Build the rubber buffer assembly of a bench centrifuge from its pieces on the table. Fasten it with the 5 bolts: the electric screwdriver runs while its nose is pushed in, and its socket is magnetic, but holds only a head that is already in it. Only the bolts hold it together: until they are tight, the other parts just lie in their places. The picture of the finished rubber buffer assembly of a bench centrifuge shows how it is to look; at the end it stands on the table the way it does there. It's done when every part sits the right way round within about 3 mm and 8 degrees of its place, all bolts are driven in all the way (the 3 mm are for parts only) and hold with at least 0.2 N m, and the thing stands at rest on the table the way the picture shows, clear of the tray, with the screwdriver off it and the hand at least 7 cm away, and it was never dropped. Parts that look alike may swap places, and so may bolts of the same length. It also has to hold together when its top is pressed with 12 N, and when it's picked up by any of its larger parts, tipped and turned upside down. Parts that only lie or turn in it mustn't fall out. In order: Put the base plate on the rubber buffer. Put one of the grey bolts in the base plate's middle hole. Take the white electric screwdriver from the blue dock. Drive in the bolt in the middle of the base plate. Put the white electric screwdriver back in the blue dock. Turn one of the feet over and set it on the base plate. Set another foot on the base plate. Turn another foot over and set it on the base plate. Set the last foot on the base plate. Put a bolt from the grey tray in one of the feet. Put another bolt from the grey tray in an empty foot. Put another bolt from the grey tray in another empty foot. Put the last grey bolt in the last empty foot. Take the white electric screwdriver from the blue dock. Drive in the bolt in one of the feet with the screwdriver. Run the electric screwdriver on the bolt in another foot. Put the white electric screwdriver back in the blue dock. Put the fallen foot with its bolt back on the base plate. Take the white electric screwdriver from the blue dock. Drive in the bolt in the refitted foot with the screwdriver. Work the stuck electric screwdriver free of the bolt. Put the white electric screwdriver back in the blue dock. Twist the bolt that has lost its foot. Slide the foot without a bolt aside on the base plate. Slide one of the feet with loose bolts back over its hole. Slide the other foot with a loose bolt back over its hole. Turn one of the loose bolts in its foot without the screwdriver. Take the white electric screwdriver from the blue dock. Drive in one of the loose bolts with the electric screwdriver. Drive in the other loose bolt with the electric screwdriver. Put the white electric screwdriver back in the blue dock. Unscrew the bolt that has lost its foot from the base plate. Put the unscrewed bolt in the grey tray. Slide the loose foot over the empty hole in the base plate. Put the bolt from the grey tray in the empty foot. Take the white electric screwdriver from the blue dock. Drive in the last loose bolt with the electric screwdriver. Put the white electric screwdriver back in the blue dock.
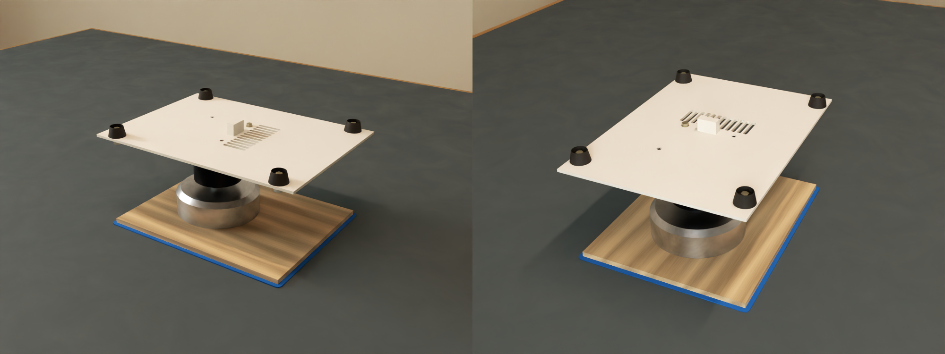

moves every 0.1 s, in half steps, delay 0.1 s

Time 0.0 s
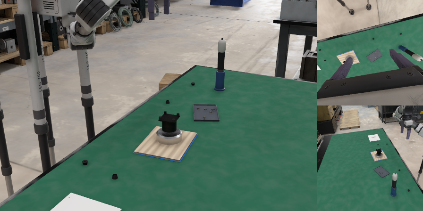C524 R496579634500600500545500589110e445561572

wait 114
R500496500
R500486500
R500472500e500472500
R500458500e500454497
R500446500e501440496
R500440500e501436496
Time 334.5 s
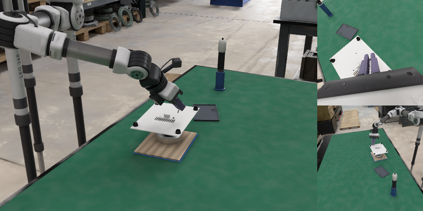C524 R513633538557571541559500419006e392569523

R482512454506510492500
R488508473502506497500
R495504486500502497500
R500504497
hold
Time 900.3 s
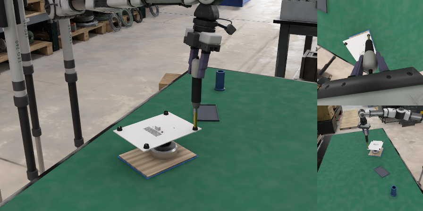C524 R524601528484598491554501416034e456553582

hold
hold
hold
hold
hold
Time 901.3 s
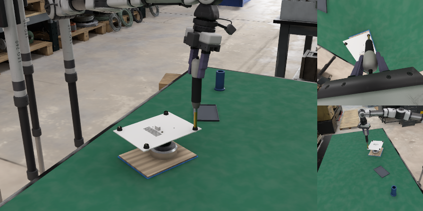C524 R524601528485598491554501416034e456553582

hold
hold
hold
R497496500
R500496497505500504500
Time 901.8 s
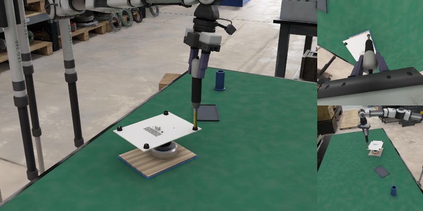C524 R524601528484598491554501416034e457553582

R501496496
R498494503500500500500
R492494511497500498500
R493494510497500500500
R498494506499500504500
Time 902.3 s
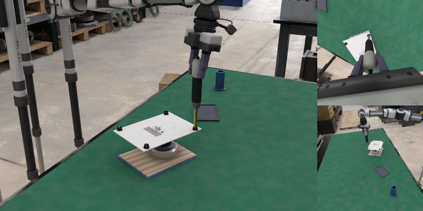C524 R523601528485598490554500416034e455553581

R496496502503500502500
R491496498506500499500
R495496496506500502500
R503494500
R501494506500500503500
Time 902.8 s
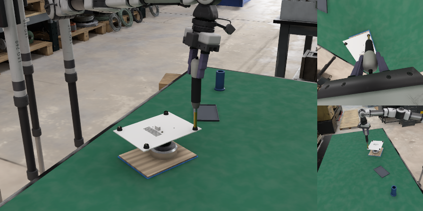C524 R524601528484598492554502416034e459554584

R493494510496500499500
R496494509497500500500
R501494506501500506500
R499494502503500502500
R491496498504500498500
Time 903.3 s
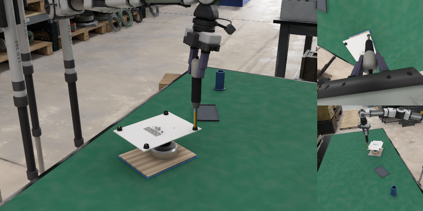C524 R524601528484598490554501416034e457553582

R492496501504500498500
R499496504503500502500
R501496506502500504500
hold
hold
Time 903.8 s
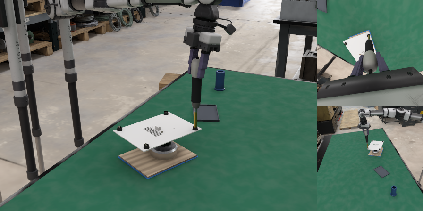C524 R524601528484598491554501416034e456553582

hold
hold
hold
hold
hold
